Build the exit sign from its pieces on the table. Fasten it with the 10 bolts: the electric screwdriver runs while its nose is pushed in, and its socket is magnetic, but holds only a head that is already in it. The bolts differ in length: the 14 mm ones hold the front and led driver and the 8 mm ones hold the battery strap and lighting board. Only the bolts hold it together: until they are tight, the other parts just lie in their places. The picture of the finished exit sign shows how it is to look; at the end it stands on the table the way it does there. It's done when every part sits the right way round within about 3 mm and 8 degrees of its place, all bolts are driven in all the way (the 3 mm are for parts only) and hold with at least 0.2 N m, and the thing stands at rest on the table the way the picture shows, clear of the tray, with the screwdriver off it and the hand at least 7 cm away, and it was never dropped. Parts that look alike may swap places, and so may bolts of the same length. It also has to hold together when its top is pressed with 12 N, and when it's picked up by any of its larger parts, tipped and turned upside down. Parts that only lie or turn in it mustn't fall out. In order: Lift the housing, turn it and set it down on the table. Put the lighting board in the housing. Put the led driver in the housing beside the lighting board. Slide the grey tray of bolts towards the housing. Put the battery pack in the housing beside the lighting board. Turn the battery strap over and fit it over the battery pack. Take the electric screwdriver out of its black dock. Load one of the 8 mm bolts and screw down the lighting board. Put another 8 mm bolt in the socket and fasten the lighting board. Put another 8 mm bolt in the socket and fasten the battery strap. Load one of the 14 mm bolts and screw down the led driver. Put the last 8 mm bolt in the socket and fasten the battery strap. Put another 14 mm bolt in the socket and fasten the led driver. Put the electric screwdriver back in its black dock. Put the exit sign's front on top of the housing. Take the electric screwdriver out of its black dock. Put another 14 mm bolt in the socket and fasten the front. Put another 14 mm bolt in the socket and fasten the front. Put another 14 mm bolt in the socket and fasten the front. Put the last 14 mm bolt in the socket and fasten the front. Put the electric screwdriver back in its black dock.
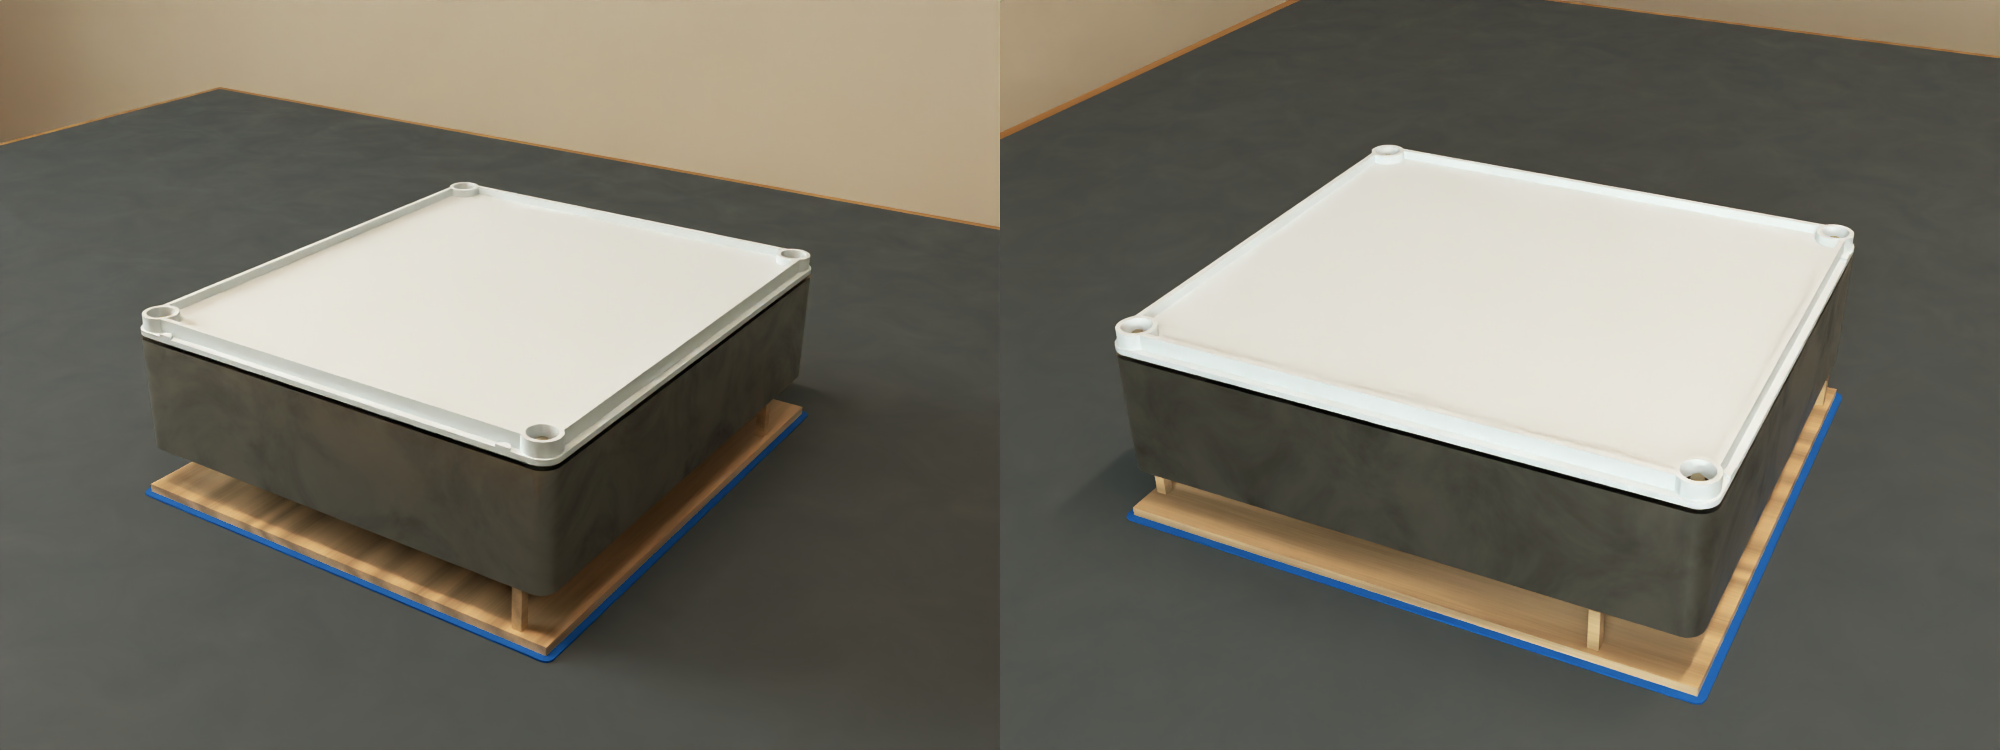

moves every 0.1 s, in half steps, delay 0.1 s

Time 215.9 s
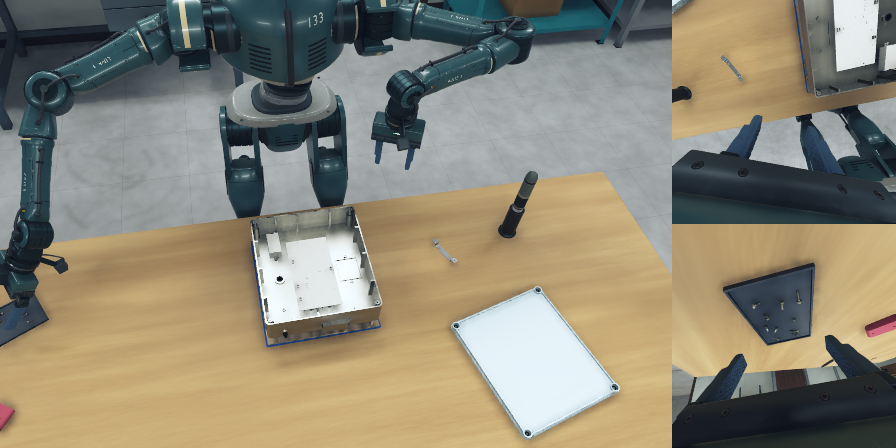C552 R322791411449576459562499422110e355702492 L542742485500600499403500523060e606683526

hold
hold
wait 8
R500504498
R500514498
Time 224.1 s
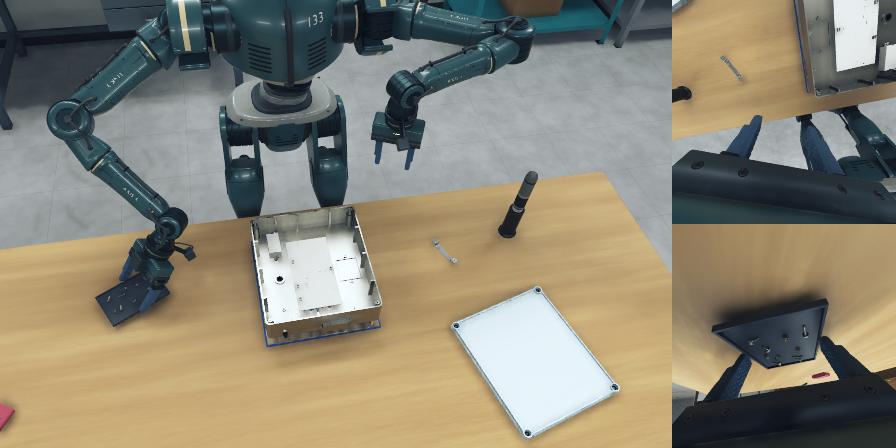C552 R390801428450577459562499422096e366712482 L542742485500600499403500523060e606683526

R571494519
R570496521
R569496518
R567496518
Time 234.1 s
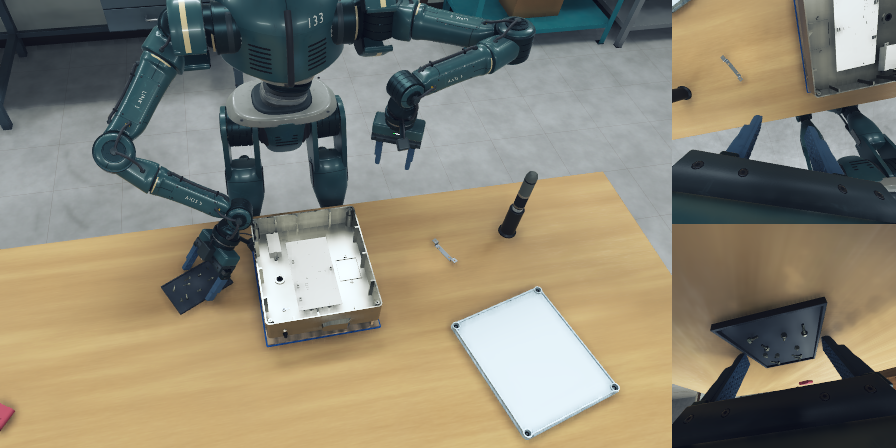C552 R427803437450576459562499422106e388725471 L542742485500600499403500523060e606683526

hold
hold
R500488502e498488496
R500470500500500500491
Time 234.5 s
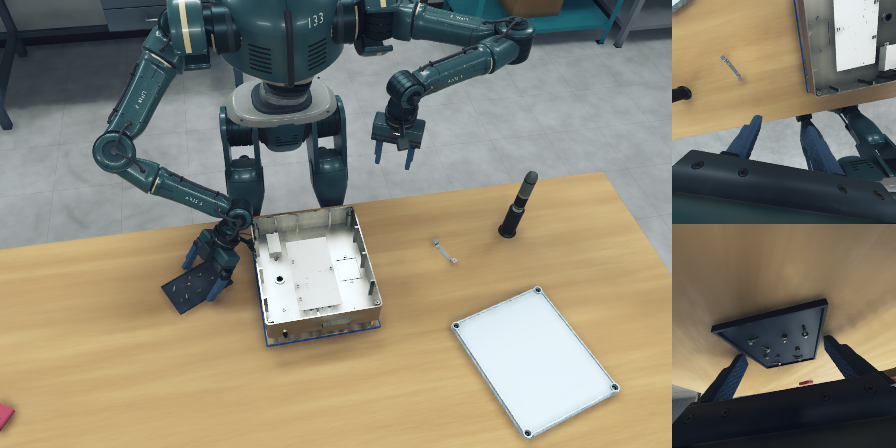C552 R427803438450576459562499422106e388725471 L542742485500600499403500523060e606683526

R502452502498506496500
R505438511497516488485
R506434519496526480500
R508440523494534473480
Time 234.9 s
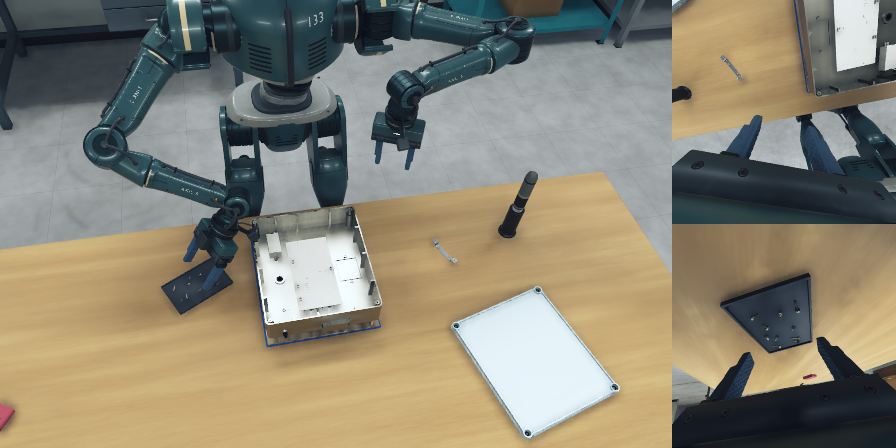C552 R427794439451578461558496419088e385720471 L542742485500600499403500523060e606683526

R511444529493542467500
R513442531493546465487
R513438531493550465500
R515436532495554465500
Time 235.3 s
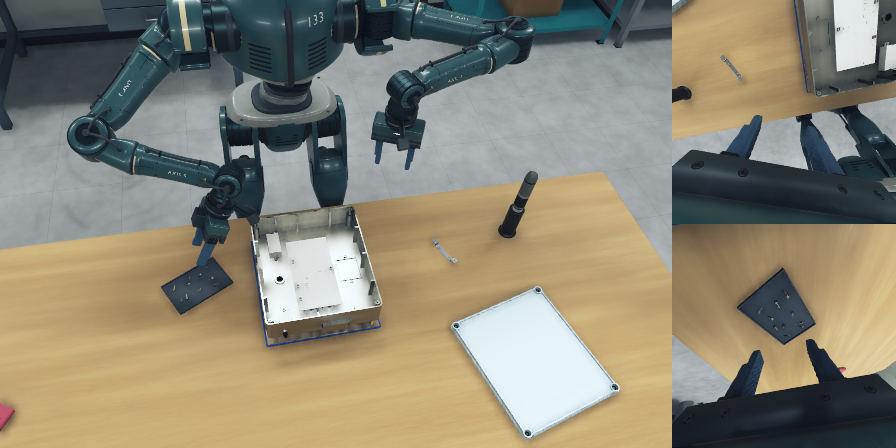C552 R430779445461587471525479405061e378717474 L542742485500600499403500523060e606683526

R515434534497556466500
R515436534499556468500e475480510
R513436533501556470500
R513434533503558470500
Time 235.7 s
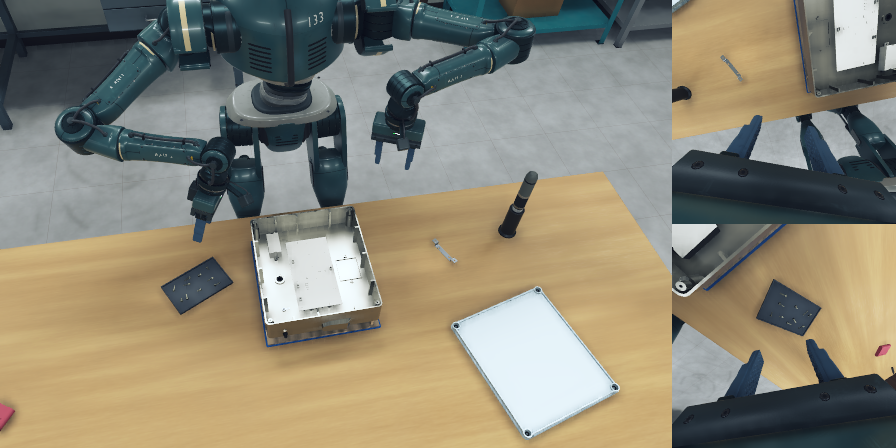C552 R433765452475595482480476405061e373714476 L542742485500600499403500523060e606683526

R515432536507560472500e479472506
R515432536508560475500e480462502
R513436531508556477500
R514444527508550479500
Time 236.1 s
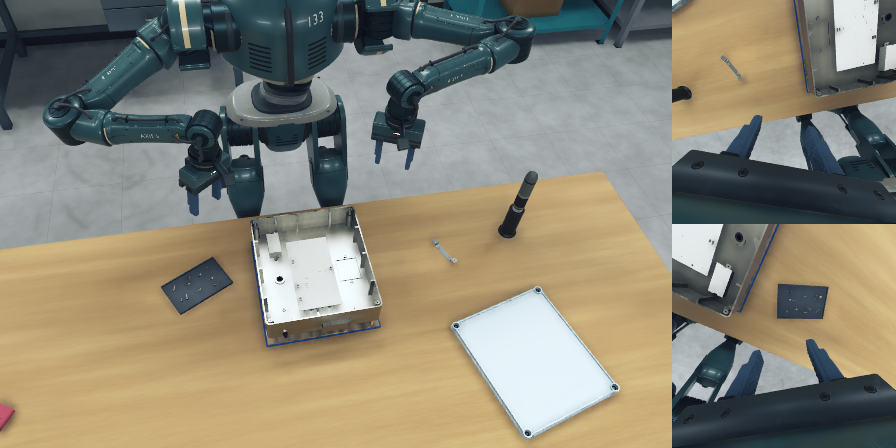C552 R435751459489599494438488422061e368708478 L542742485500600499403500523060e606683526

R510456521507540485500
R507470515507528489500
R503484508505514494500
R500494504
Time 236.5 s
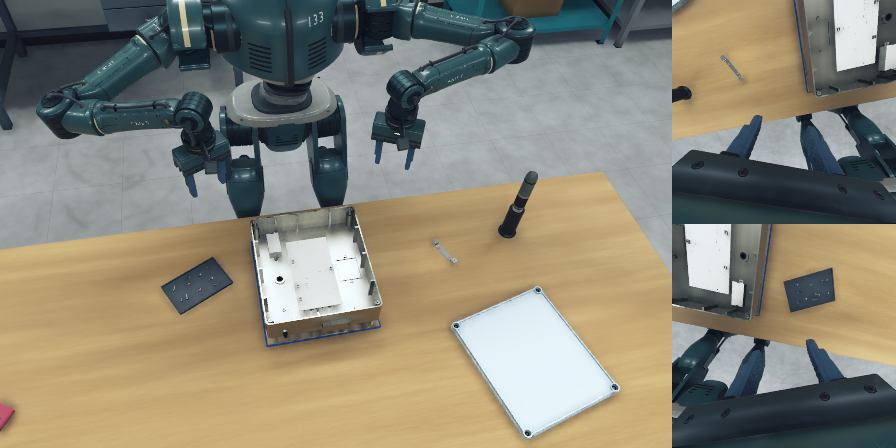C552 R437742464499600500419499441061e366705479 L542742485500600499403500523060e606683526

R500498500500500500500
R500500500
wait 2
B500499501
B499496503
B498492505
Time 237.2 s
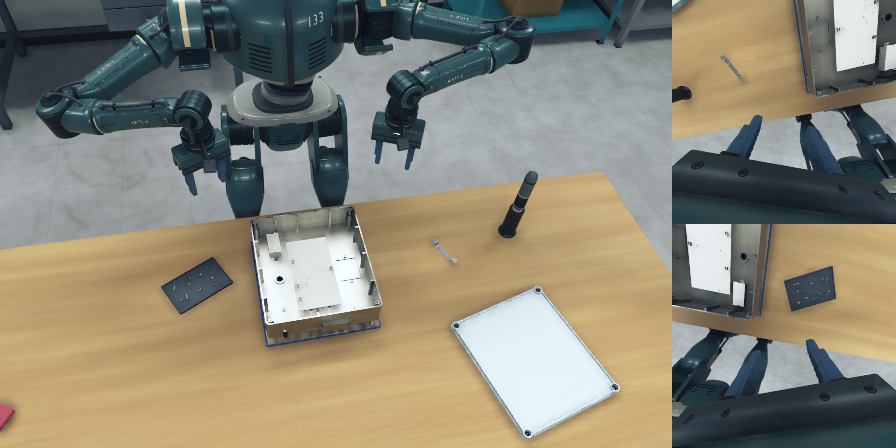C552 R437742464499600500419499441061e366705479 L542742485500600499403500523060e605683526

B497488507
B496485509
B496483511
B495480513
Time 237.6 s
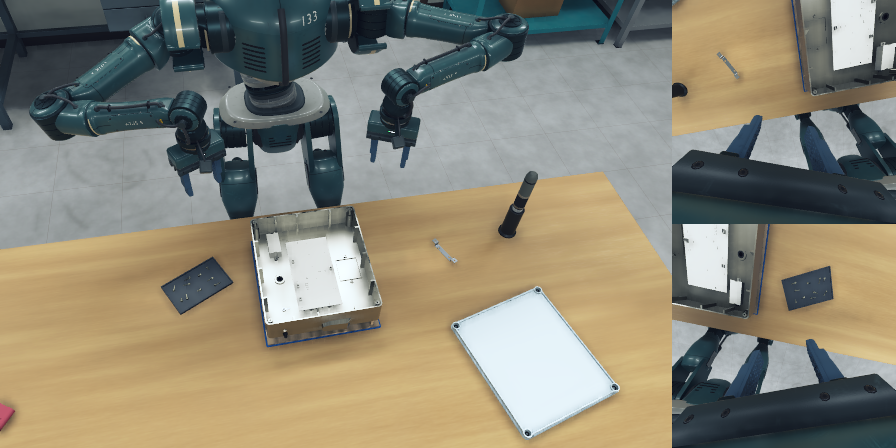C552 R434742463499600500420499440061e362705477 L539742486500600499402500521060e601683529

B494477515
B493474516
B493471518
B493469519
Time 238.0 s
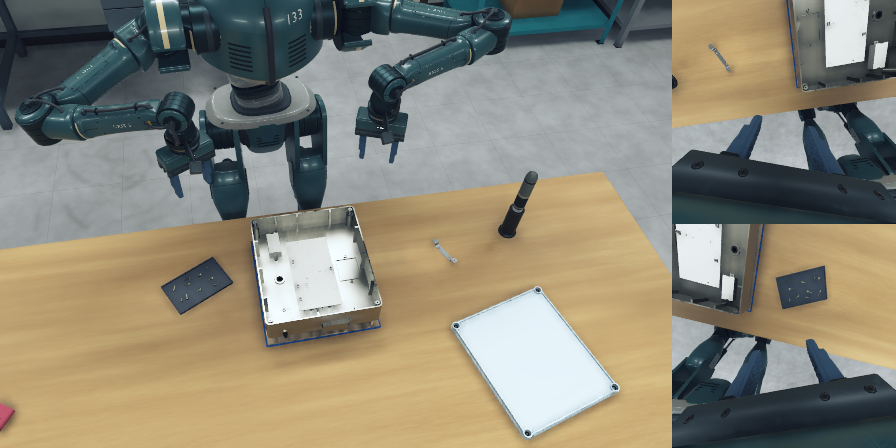C552 R428742462499600500423499436061e356705473 L532742490500600499401500517060e593683535

B493467521
B492465522
B491463523
B491462524
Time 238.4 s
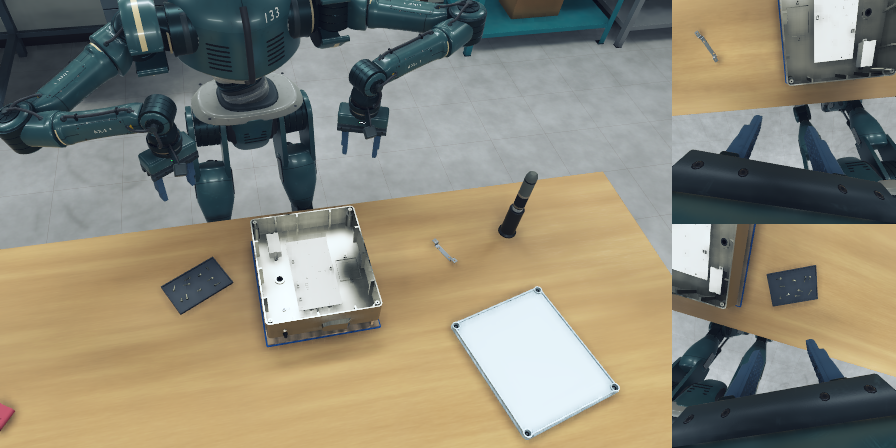C552 R421742460499600500426499432061e347705466 L523742493500600499401500512060e579683542

B491461525
B491460525
B491460525
B491460525
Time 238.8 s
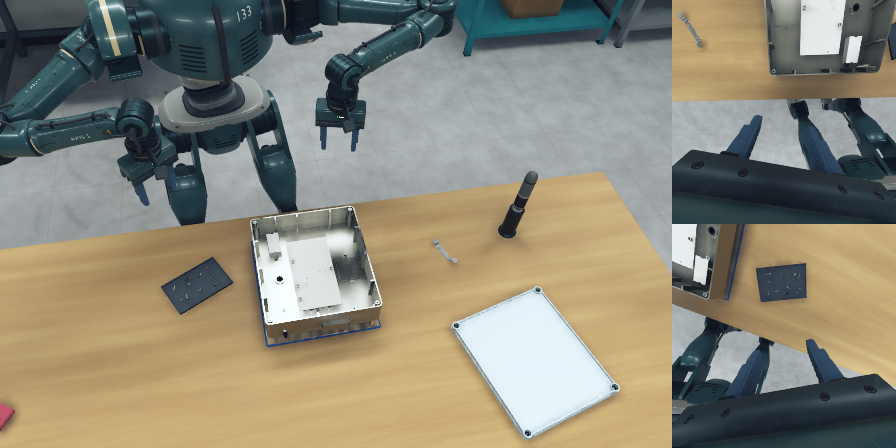C552 R411742457499600500431499427061e337705458 L511742497500600499400500505060e563683550

B490460526
B490460526
B491461525
B491462524
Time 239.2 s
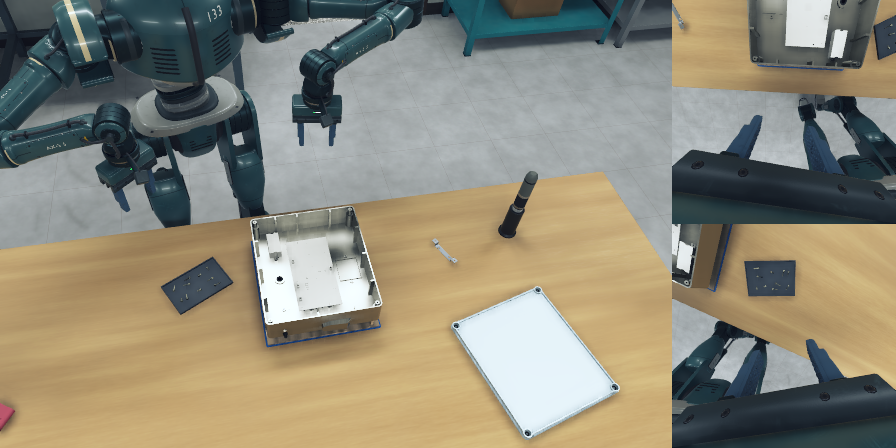C552 R401742453499600500437499422061e327705448 L497742500500600499400500497060e545683558

B491463523
B492464522
B492466521
B492468520
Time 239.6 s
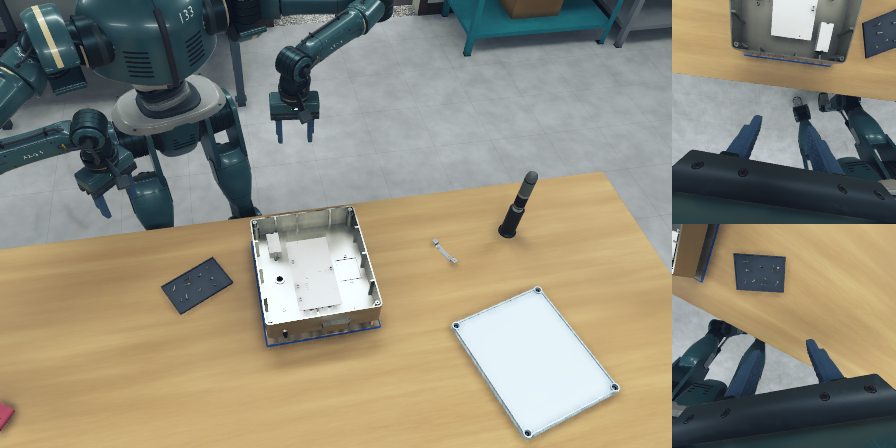C552 R391742448499600500443499418061e318705438 L483742503500600499401500489060e529683563

B493470519
B494473518
B494475516
B494478514
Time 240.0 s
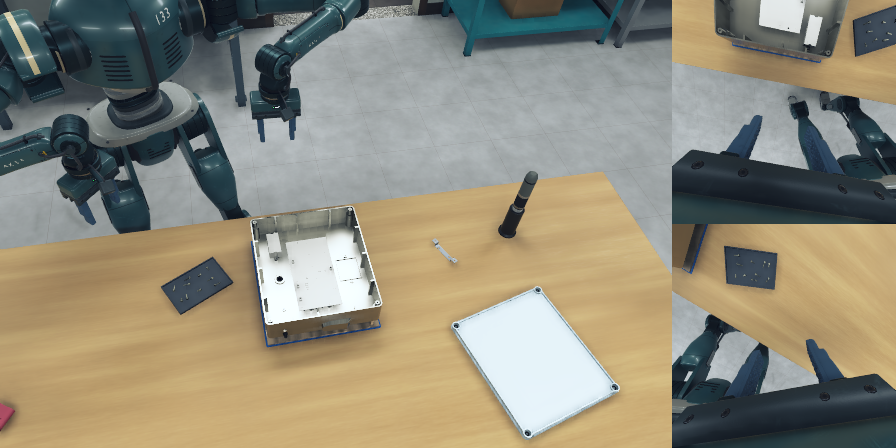C552 R384742443499600500448499415061e312705430 L473742504500600499401500484060e515683566

B495481512
B496485510
B497488508
B498491506
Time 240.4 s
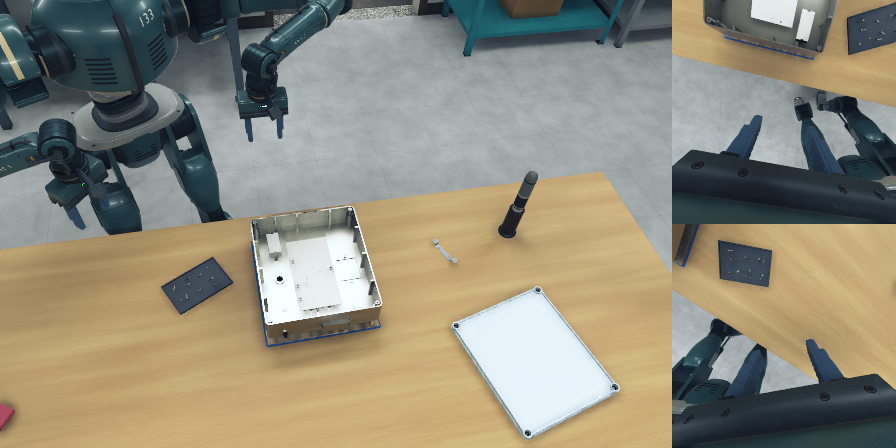C552 R379742441499600500451499413061e308705425 L466742504500600499402500480060e506683568

B499494503
hold
hold
hold
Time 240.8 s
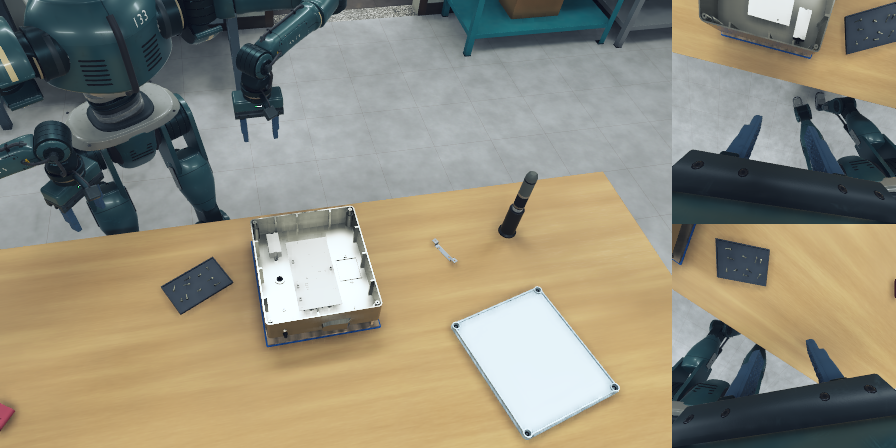C552 R378742439499600500452500412061e307705423 L464742504500600499402500479060e503683568

hold
hold
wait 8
R500500500500500500504
R493506489500506500500
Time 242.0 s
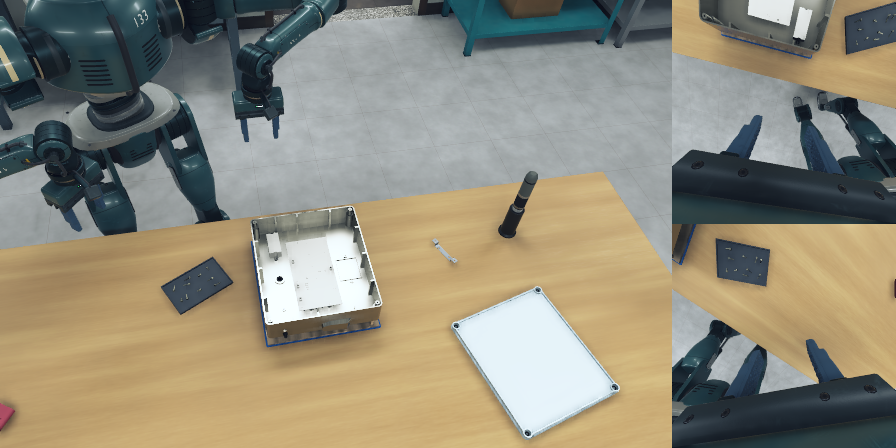C552 R378742439499600500452499412061e307705423 L464742504500600499402500479060e503683568

R485514472500514500500
R474526453500524500500
R466536439500532500503
R461544428500538500500
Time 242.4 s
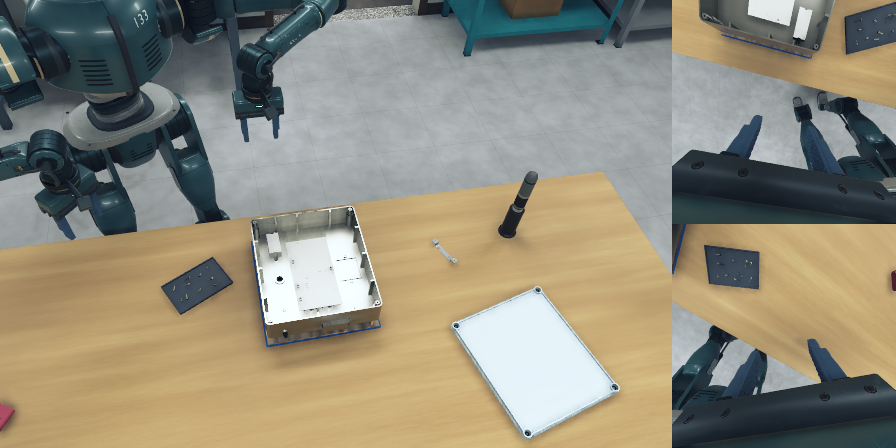C552 R375745434499600500444499417065e302704425 L464742504500600499402500479060e503683568

R459548422500540500500
R459548420500540500500
R459548420498542500500
R457548420498542500500
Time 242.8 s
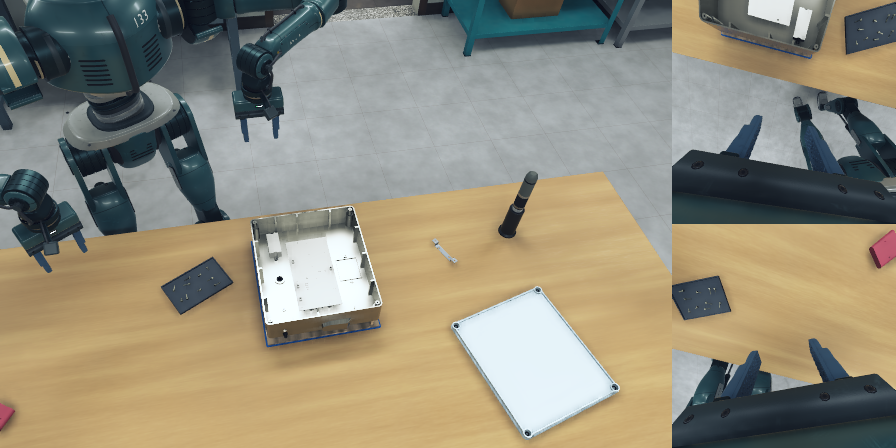C552 R366755418499600501423500436068e292702430 L464742504500600499402500479060e503683569

R455550419498542500505
R457550420500542500500
R457548420500540500500
R457546422498540500500
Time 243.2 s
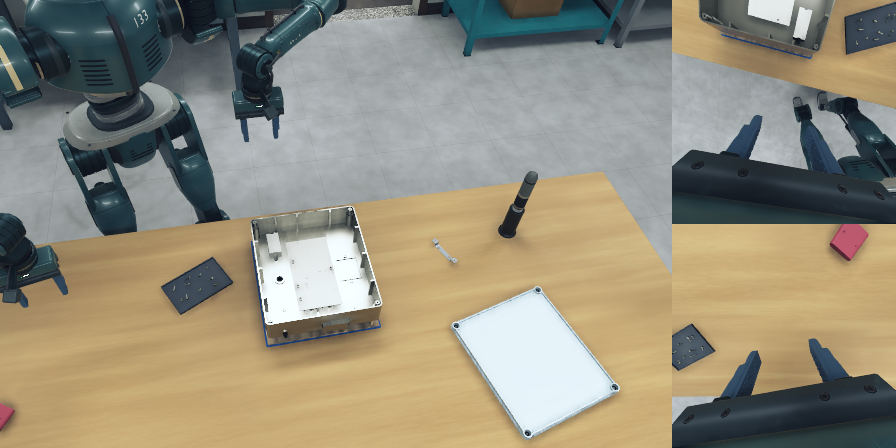C552 R357765401499600501407500463068e289703432 L464742504500600499402500479060e503683569

R455546419498542500505
R455544419498542500500
R457542420498542500497
R459542420500542500500e529516487
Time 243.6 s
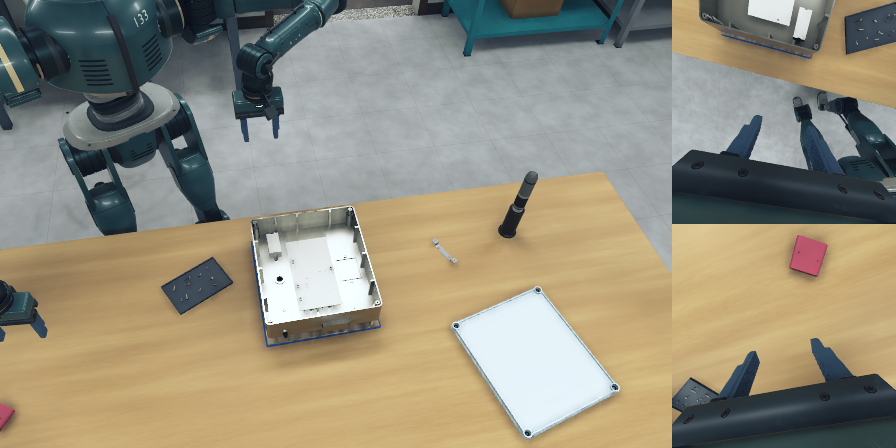C552 R347775384499600501400500493073e291705432 L464742504500600499402500479060e503683569

R461544422500540500500
R465542424498538500500
R466540433498536500500
R473530445498528500500
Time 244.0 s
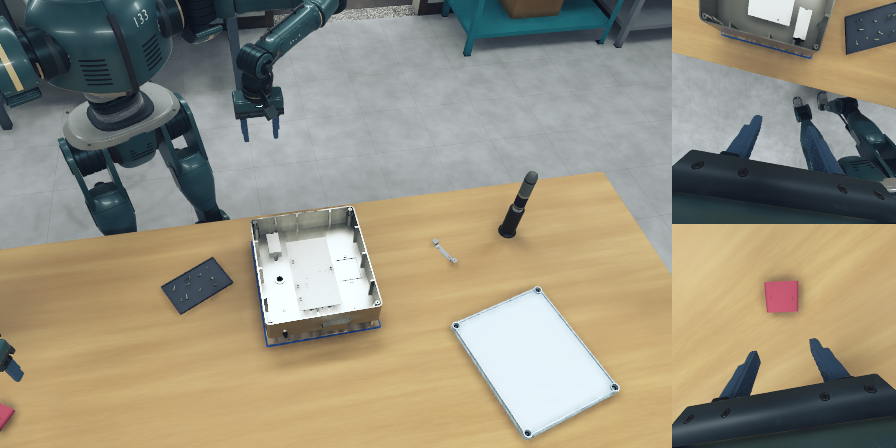C552 R338785368500600501403499523070e298710428 L464742504500600499402500479060e503683568

R481520462498518502500
R492510479500510502500
R499504492500504500500
hold
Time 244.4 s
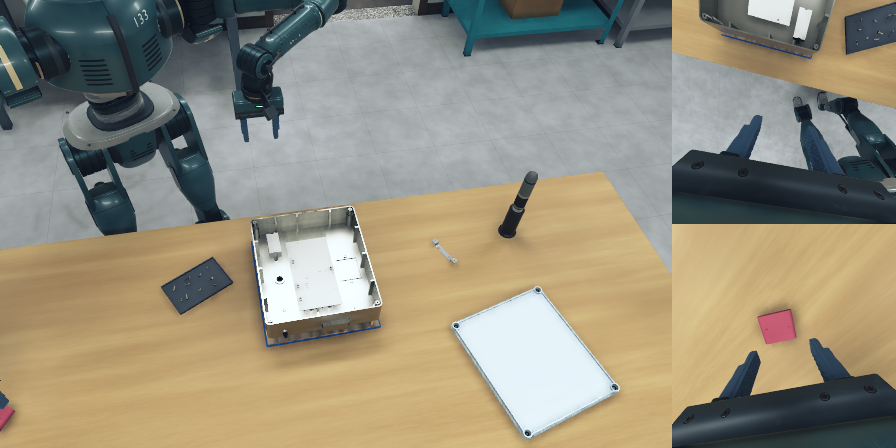C552 R333789360499600501407499537070e306713426 L464742504500600499402500479060e503683568

hold
hold
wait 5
R502506500
R504518500
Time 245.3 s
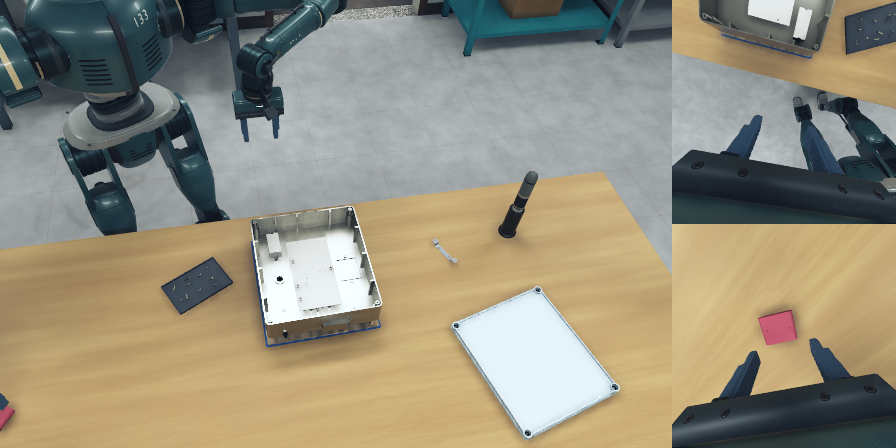C552 R333790359500600501407499538070e306714426 L464742504500600499402500479060e503683568

R506532499
R505540494498500500500
R505536494
R502526496
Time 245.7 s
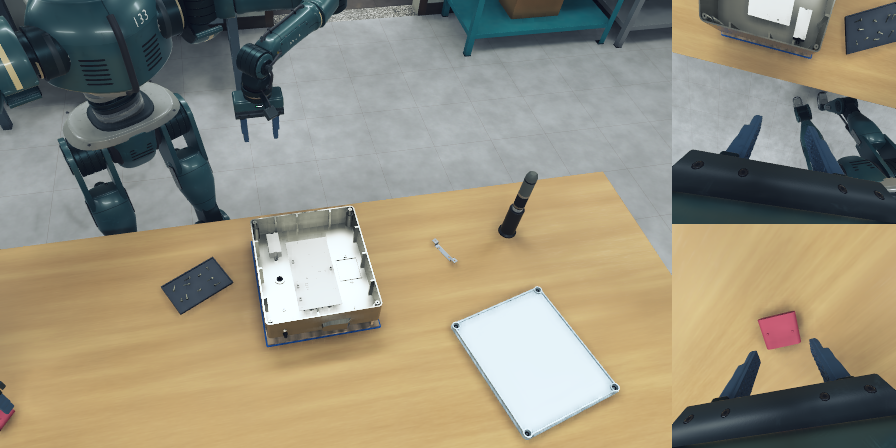C552 R334795359500600501407500538070e310716426 L464742504500600499402500479060e503683568

R500514498
R500506500
hold
hold
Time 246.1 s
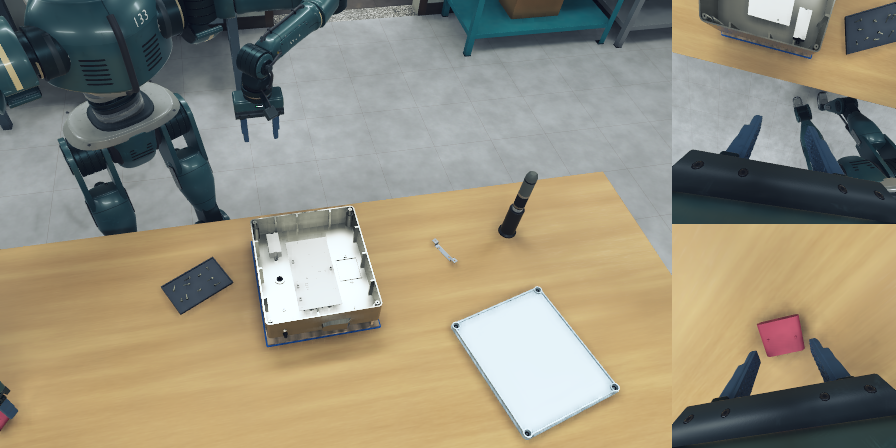C552 R335799358500600500407500538070e312718426 L464742504500600499402500479060e503683568

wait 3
R500502500
R500508500
R500516500
R500520500
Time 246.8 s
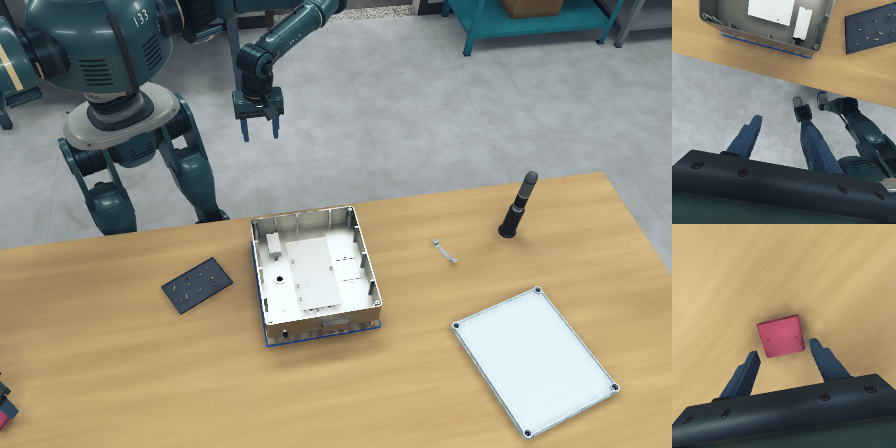C552 R335800358500600500407500538070e313718426 L464742504500600499402500479060e503683568

R500520500
R500512500
R500504500
hold
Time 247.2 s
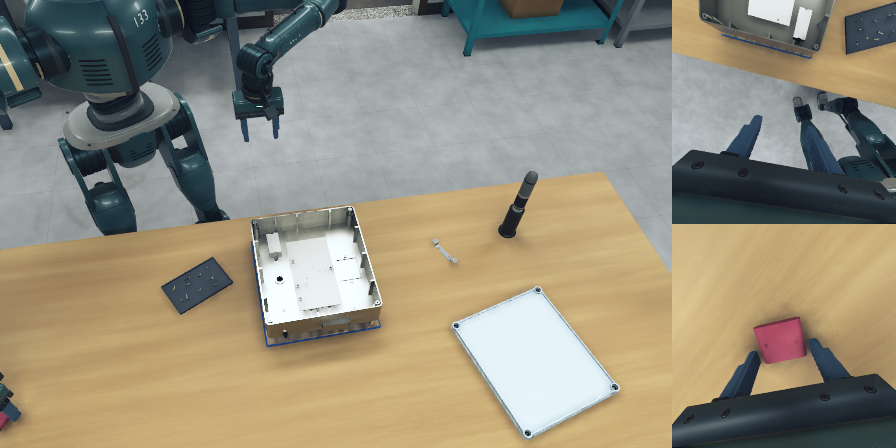C552 R335804358500600500407500538070e315720426 L464742504500600499402500479060e503683568

R500500500500500500460
R500500500500500500460
R500500500500500500460
R500500500500500500460
R500500500500500500490
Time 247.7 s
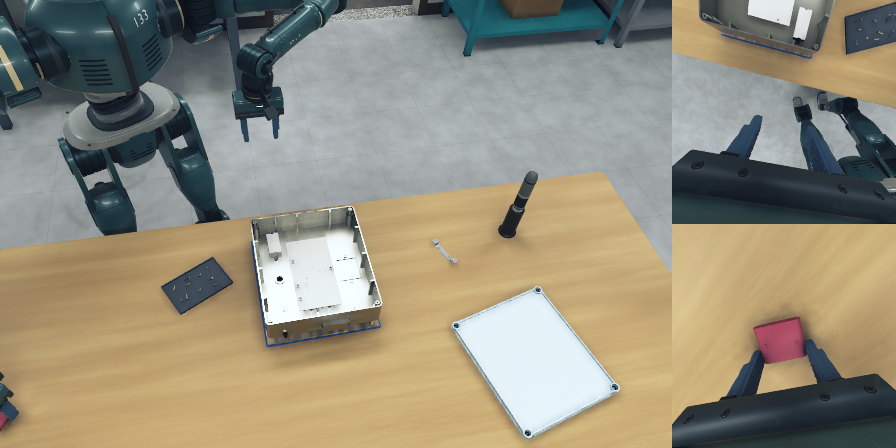C552 R335804359500600500407500538057e315720426 L464742504500600499402500479060e503683568

R500500500500500500490
R500500500500500500490
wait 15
R500492500
R502474500
R504454502500496500500
R511438513500486500500
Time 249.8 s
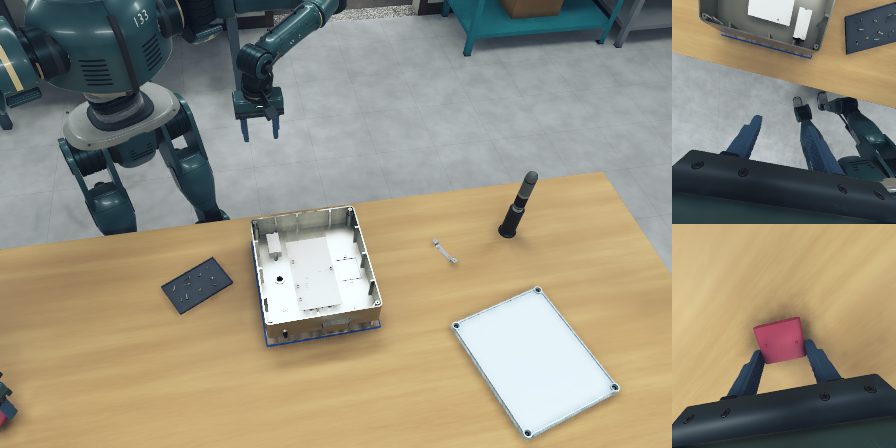C552 R335800359500600500407500538057e314719426 L464742504500600499402500479060e503683568

R515436528500476500500
R518450540500468500500e447468509
R520466544502464500500
R522472542502462500500
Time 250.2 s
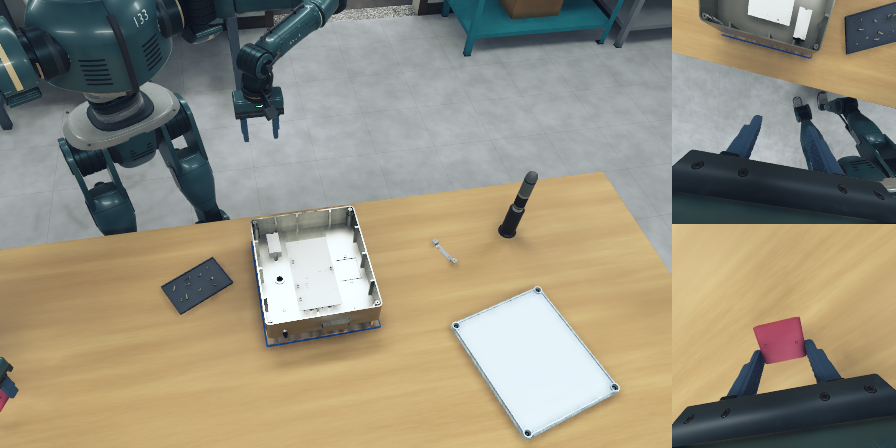C552 R338788365499600499402500519057e303713427 L464742504500600499402500479060e503683568

R522474540502462500500
R521474538500462500500
R520476540500462500500
R520474540502462500500
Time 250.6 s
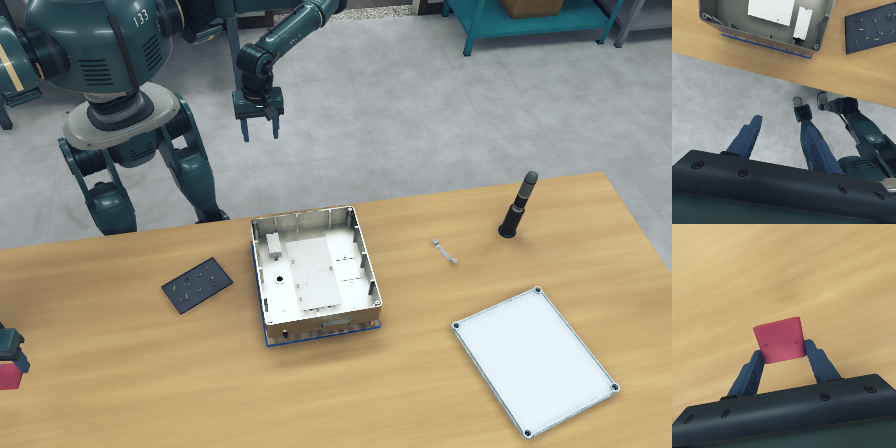C552 R343783373499600499400499491057e297709429 L464742504500600499402500479060e503683568

R522472542502462500500
R522472542500462500500
R520474542500462500500
R520474540502462498500
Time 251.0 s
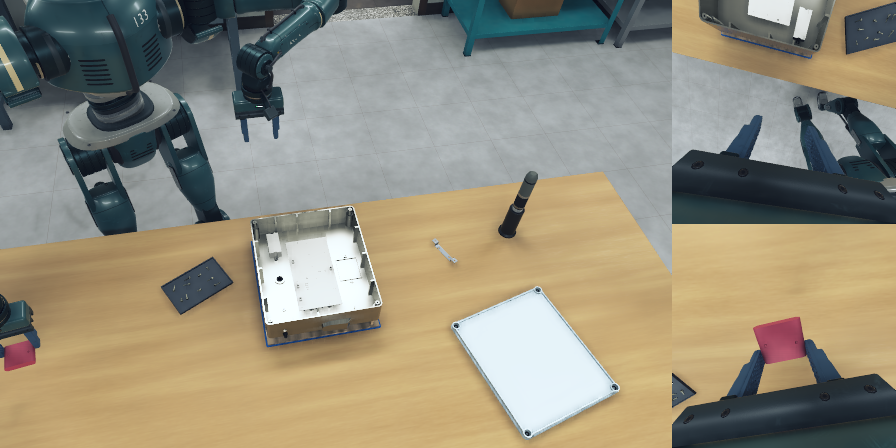C552 R348777382499600499407499464057e293706430 L464742504500600499402500479060e503683568

R520472540502462500500
R520472542500462500500
R520472542500462500500
R520472542502464500500
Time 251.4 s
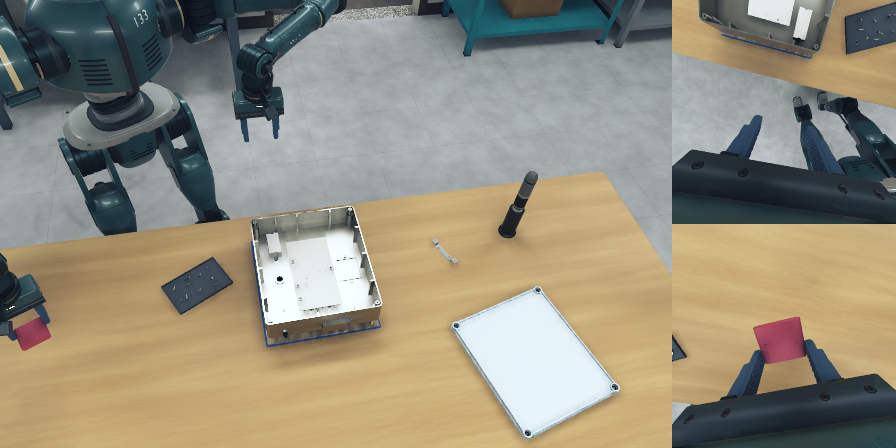C552 R352771390499600499421499439057e290704431 L464742504500600499402500479060e503683568

R522472542502464500500
R522474542500462500500
R522474542500462500500
R524474542500462500500
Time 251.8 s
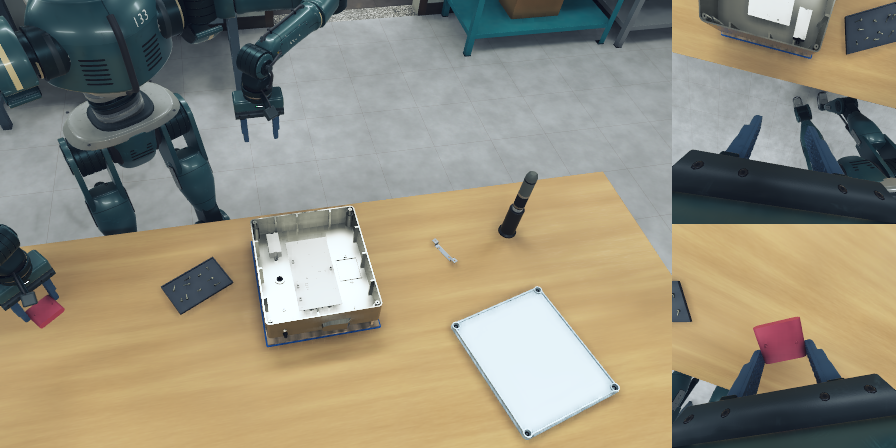C552 R357765399499600500440499420057e289702432 L464742504500600499402500479060e503683568

R524474542500462500500
R522472542502462500500
R522472540502462500500
R522472542500462500500
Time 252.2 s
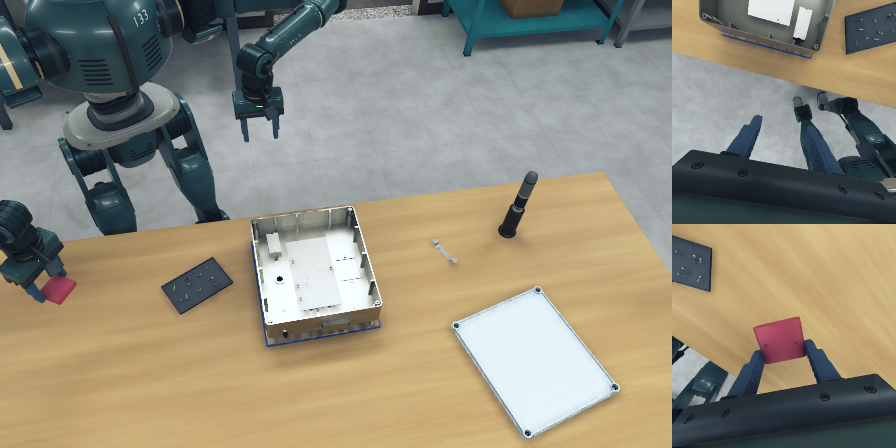C552 R361760407499600499462499408057e290702431 L464742504500600499402500479060e503683568

R522472542500462500500e509494493
R520472542500462500500
R520472542502464500500
R520472542502464500500
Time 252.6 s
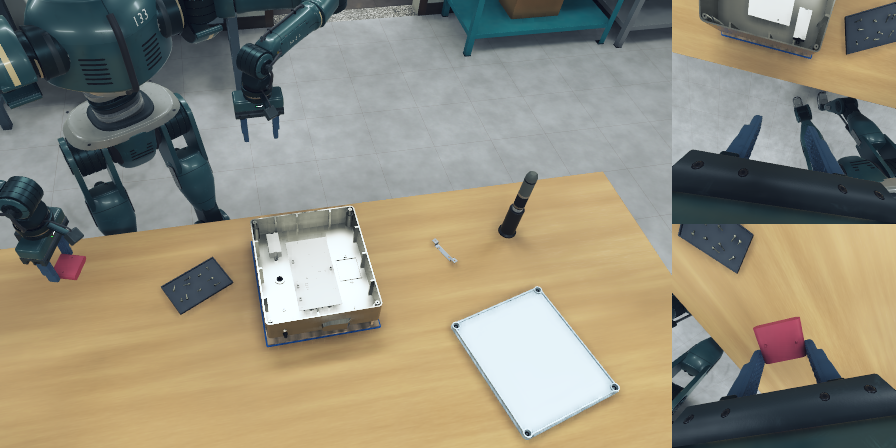C552 R367754417499600499493499400057e292701430 L464742504500600499402500479060e503683568

R522474540500462500500
R522474540500462498500
R520476542502462500500
R520474540502462500500
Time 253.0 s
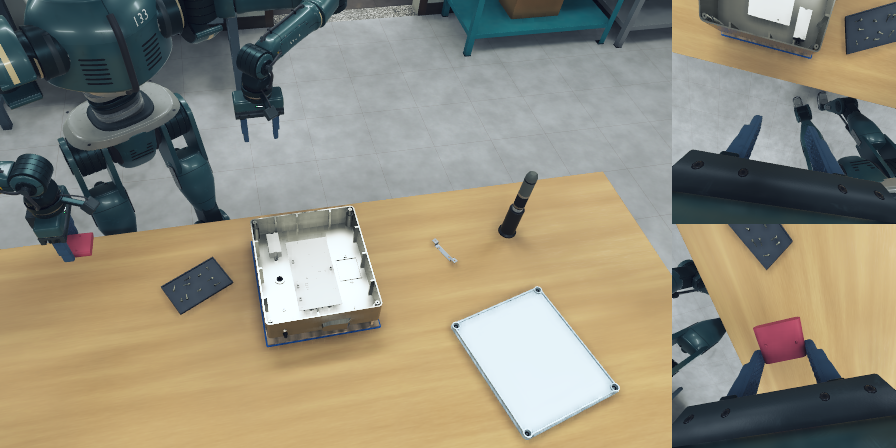C552 R371749425500600499516499401057e295702428 L464742504500600499402500479060e503683568

R521474538500462500500
R520474540500462500500
R518474542500466500500
R517476536500470500500
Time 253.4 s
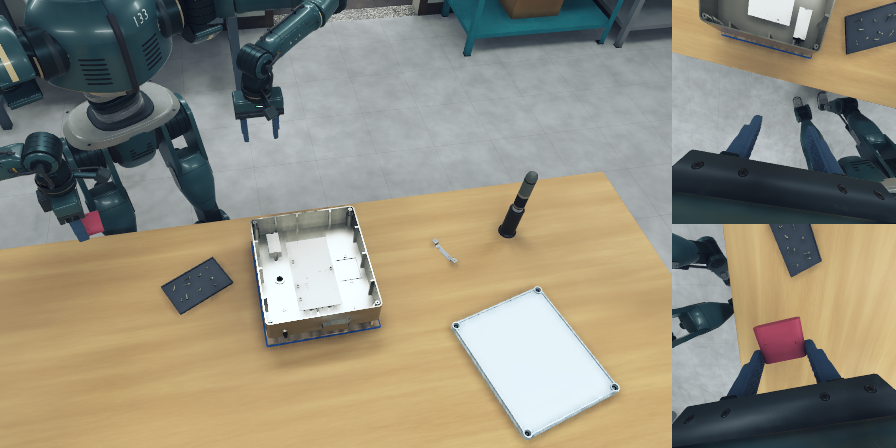C552 R376742435500600500546500411057e301703425 L464742504500600499402500479060e503683568

R514482525500476500500
R509490515500484500500
R505494509502492500500
hold
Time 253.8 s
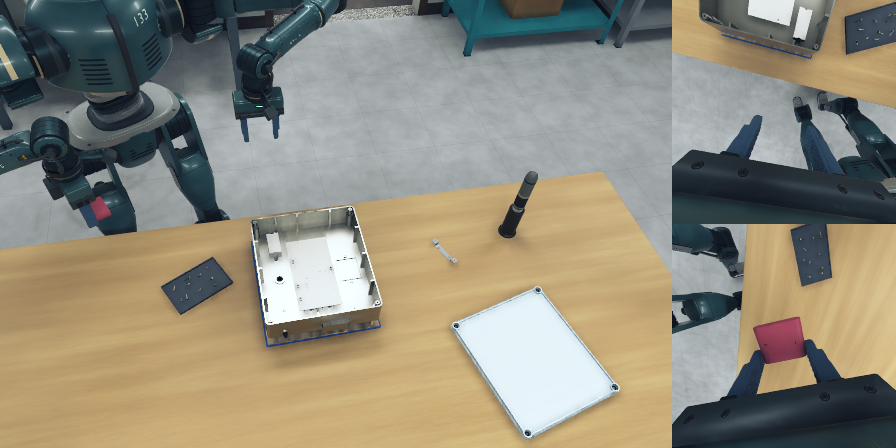C552 R378739440500600499560500420057e307703422 L464742504500600499402500479060e503683568

hold
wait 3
B500501499
B501504498
B502507496
